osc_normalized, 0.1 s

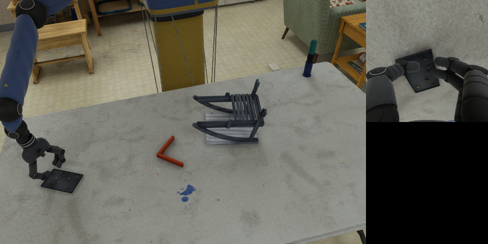R 764 -741 32, -3 18 -98, -68 72 15, 30, tips 0 -27 159, 15 25 160, -15 26 160. Base. Camera 1747 -315 1038, -74 11 -66, 21 98 -7

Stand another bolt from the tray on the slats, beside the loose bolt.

[0.018, 0.023, -0.003, -0.005, -0.003, 0.007, 0.86, 0.000, -0.019, -0.003, 0.000, 0.017, -0.003, 0.000, 0.017, -0.003, 0.000, 0.000, 0.000]
